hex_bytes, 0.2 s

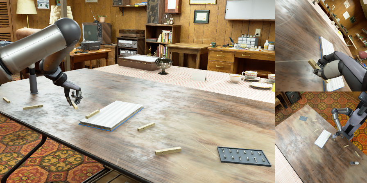R -284 376 1120, 0 100 0, 89 0 46, 7, tips 13 29 105, 20 48 105, 6 48 105, -8 36 47. Base. Camera 438, 0 27 96, 100 -1 0

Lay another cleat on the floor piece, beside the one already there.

5EB87E80A7F680C66AFFF800800800800800800800800800800800800800800800
